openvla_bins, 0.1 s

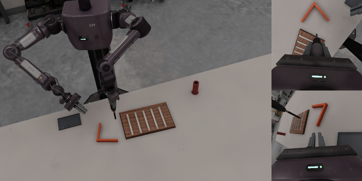R -326 132 1896, 78 62 10, -63 75 20, 9. L -136 78 1743, 6 67 74, -57 -58 58, 31. Base. Camera 2324, -7 -66 -75

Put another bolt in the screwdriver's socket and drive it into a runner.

124 131 128 152 139 137 22 145 134 124 127 117 116 0 128 128 128
